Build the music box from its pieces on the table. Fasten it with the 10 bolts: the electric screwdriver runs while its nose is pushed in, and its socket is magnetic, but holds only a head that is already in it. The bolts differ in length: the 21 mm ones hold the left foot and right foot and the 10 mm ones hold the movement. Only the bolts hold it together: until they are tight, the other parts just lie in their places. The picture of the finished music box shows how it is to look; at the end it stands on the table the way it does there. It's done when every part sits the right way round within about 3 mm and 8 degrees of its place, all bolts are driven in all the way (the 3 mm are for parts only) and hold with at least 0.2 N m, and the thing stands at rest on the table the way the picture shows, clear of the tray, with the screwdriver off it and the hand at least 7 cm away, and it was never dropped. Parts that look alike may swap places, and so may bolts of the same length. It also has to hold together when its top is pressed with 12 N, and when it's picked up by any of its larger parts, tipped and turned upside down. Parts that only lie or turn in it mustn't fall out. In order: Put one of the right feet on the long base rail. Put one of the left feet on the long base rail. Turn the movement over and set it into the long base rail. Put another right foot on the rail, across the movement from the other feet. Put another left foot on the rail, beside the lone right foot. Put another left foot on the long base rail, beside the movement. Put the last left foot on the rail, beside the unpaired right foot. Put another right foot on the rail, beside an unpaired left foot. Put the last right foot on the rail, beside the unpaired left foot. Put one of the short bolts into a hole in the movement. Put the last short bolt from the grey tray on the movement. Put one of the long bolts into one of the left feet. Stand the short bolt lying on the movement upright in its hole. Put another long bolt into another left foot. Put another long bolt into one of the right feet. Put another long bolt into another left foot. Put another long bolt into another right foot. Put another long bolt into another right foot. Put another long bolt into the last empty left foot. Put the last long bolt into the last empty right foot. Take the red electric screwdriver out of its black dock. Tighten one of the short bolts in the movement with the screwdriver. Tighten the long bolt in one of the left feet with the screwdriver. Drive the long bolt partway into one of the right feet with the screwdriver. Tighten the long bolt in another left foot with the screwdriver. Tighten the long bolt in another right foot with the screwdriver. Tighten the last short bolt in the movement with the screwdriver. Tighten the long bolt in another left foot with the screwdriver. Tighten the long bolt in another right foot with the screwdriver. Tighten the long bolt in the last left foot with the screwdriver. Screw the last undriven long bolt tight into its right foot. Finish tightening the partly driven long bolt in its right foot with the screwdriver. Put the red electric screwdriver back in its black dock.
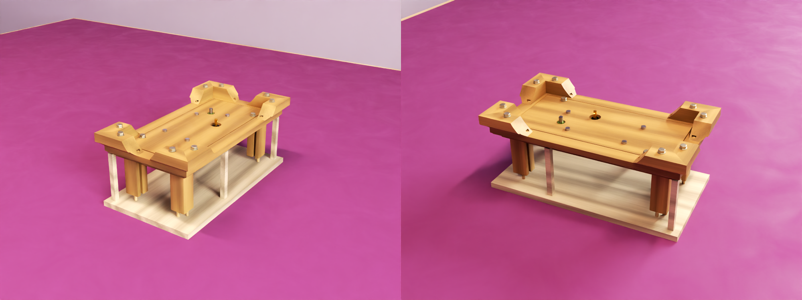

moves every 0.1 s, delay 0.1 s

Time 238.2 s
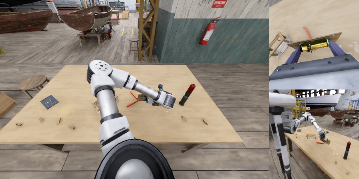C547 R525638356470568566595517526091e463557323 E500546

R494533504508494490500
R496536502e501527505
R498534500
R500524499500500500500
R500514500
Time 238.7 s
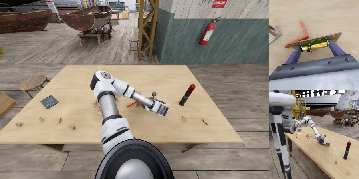C547 R523656358473565571594501535091e462572325 E500546

R500505500
hold
R500502500
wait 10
R500502500499500501506
R500502499
R500502498
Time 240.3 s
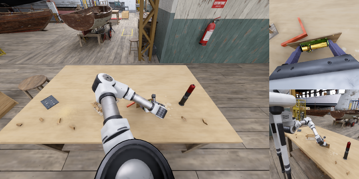C546 R524659358474564572594499535091e463575325 E500546

R501503496499500500500
R501504494
R502505493
R502505492
R503506493
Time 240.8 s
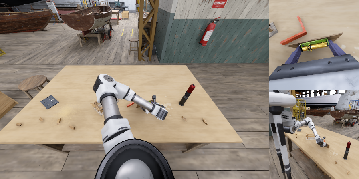C546 R524661355474564572594499534091e463576326 E500546

R502506494
R501506495
R501507495
R501506496
R500504498
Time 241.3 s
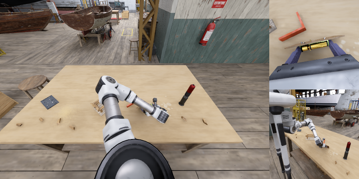C546 R526664352474565572594499535091e465579327 E500546

Re503499501
hold
R500500501500500500500
hold
hold
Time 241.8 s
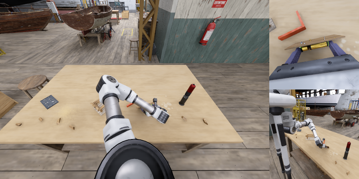C547 R526663352474565571594499535091e466578327 E500546

hold
hold
R500500500500500500515
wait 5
R500499499
R500497497
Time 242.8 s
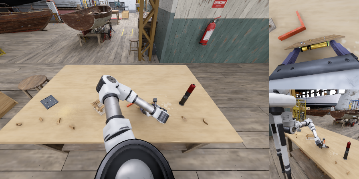C547 R526663352474565571594499535106e466578327 E500546

R501492494
R503485489
R505481486
R506482486
R505486488
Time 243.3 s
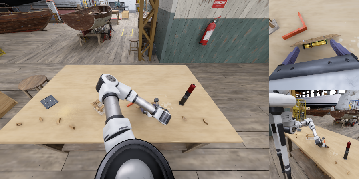C547 R527658347474565571594499535106e466576327 E500546

R502493493
hold
hold
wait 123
R500499500500500500492
R499493501498500499500
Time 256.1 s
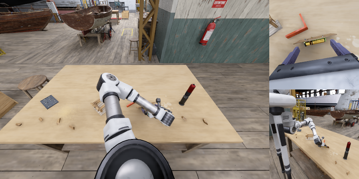C547 R528654344474565571594499535106e467575327 E500546

R498486502495500498460
R497484504490501497463
R496487507485501496460
R496492508482501495466e472483484
R497495508482502494460
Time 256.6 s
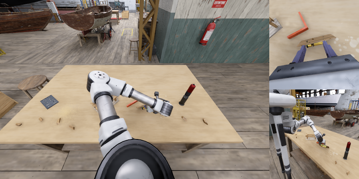C547 R527648346478578559594501534052e458569323 E500546

R497497508482502494472
R496499507482502494486
R496499508482502494500
R496500508483502494500
R496500508483502494500
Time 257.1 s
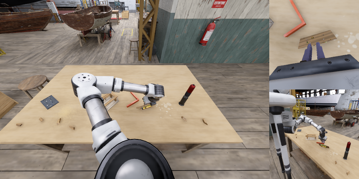C547 R525647350489595531595501530016e447567316 E500546

R496500507482502494500
R496499508482502494500
R497500508482502493500
R497501508483502493500
R497503506483502494500
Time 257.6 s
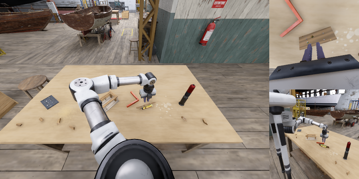C547 R523647355501600498596499526016e444572314 E500546

R497504506483502494500
R496504506483502493500
R496504506483502493500
R498504506483502493500
R498505506483502493500
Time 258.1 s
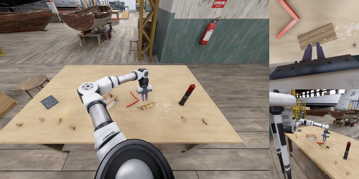C547 R521649358513593467597495523016e447581316 E500546

R497507506483502493500
R496509506483501493500
R497510506483501493500
R497511505483502492500
R498514504483502492500
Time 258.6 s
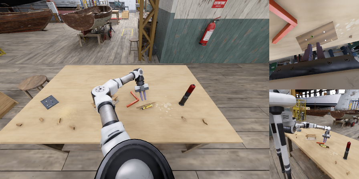C547 R520653361523575439597489523016e457591322 E500546

R499517502486501494500e528515510
R500518500491501497500
R499513500496500499500
hold
hold
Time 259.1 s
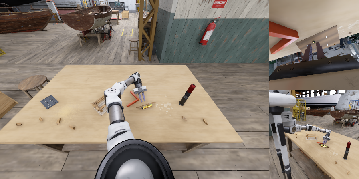C547 R519660362528561426596485524016e469599325 E500546

hold
hold
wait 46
R501502498
R502506492498499500500
R503510487497498500500
